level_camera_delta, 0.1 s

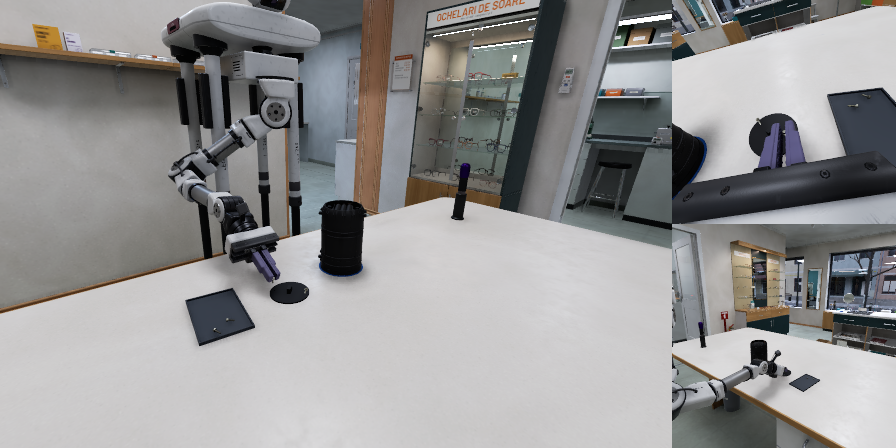R -129 336 605, 59 44 -68, -76 0 -65, 6. Base. Camera 377, 1 34 94, 100 -3 0

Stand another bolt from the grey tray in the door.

R502513497501500500499 B500500500
